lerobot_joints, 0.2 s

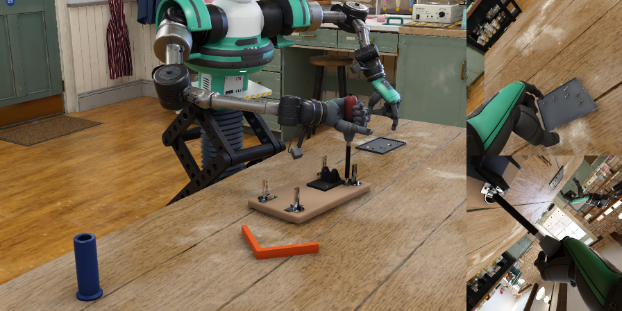R joints 65 38 -62 71 -37 40 0, 683 -69 187, 86 51 -6, -51 84 -18, 0, tips 35 64 103, 20 37 69, 5 36 69, -9 31 66, -21 29 65. L joints 52 87 -63 132 50 -65 67, 403 307 71, -17 -4 -99, -96 -23 17, 51, tips 15 -1 124, 15 -92 125, 6 -43 74, -10 -41 66, -21 -39 60. Torso joints 226. Base. Camera 1634 -1264 594, -75 59 -31, 62 78 -1
{"right_j1.pos": 65.3, "right_j2.pos": 38.0, "right_j3.pos": -61.8, "right_j4.pos": 71.2, "right_j5.pos": -36.7, "right_j6.pos": 40.3, "right_j7.pos": 0.0, "right_grip.pos": 0, "right_thumb_x.pos": 35.0, "right_thumb_y.pos": 63.7, "right_thumb_z.pos": 103.0, "right_index_x.pos": 19.8, "right_index_y.pos": 37.2, "right_index_z.pos": 68.8, "right_middle_x.pos": 5.4, "right_middle_y.pos": 35.6, "right_middle_z.pos": 69.0, "right_ring_x.pos": -9.0, "right_ring_y.pos": 30.8, "right_ring_z.pos": 66.0, "right_little_x.pos": -21.0, "right_little_y.pos": 29.0, "right_little_z.pos": 64.7, "left_j1.pos": 51.7, "left_j2.pos": 87.5, "left_j3.pos": -62.7, "left_j4.pos": 131.6, "left_j5.pos": 50.1, "left_j6.pos": -64.7, "left_j7.pos": 67.4, "left_grip.pos": 53, "left_thumb_x.pos": 15.2, "left_thumb_y.pos": -1.2, "left_thumb_z.pos": 124.5, "left_index_x.pos": 15.1, "left_index_y.pos": -91.8, "left_index_z.pos": 124.9, "left_middle_x.pos": 6.4, "left_middle_y.pos": -43.4, "left_middle_z.pos": 74.1, "left_ring_x.pos": -10.2, "left_ring_y.pos": -40.7, "left_ring_z.pos": 65.7, "left_little_x.pos": -21.4, "left_little_y.pos": -39.2, "left_little_z.pos": 59.7, "t1.pos": 225.7, "forward.pos": 0.0, "left.pos": 0.0, "turn_left.pos": 0.0}

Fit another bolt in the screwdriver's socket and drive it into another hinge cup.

{"right_j1.pos": 65.4, "right_j2.pos": 37.9, "right_j3.pos": -62.0, "right_j4.pos": 71.1, "right_j5.pos": -36.9, "right_j6.pos": 40.2, "right_j7.pos": 0.3, "right_grip.pos": 0, "right_thumb_x.pos": 34.4, "right_thumb_y.pos": 65.1, "right_thumb_z.pos": 101.9, "right_index_x.pos": 20.0, "right_index_y.pos": 44.1, "right_index_z.pos": 56.9, "right_middle_x.pos": 4.6, "right_middle_y.pos": 42.7, "right_middle_z.pos": 57.1, "right_ring_x.pos": -10.2, "right_ring_y.pos": 40.6, "right_ring_z.pos": 51.0, "right_little_x.pos": -21.0, "right_little_y.pos": 39.0, "right_little_z.pos": 47.7, "left_j1.pos": 51.7, "left_j2.pos": 87.5, "left_j3.pos": -62.7, "left_j4.pos": 131.7, "left_j5.pos": 50.1, "left_j6.pos": -64.6, "left_j7.pos": 67.4, "left_grip.pos": 53, "left_thumb_x.pos": 15.0, "left_thumb_y.pos": -1.3, "left_thumb_z.pos": 124.5, "left_index_x.pos": 15.2, "left_index_y.pos": -91.7, "left_index_z.pos": 124.9, "left_middle_x.pos": 6.4, "left_middle_y.pos": -43.4, "left_middle_z.pos": 74.2, "left_ring_x.pos": -10.3, "left_ring_y.pos": -40.7, "left_ring_z.pos": 65.3, "left_little_x.pos": -21.1, "left_little_y.pos": -39.3, "left_little_z.pos": 59.3, "t1.pos": 225.8, "forward.pos": 0.1, "left.pos": -0.2, "turn_left.pos": 0.0}
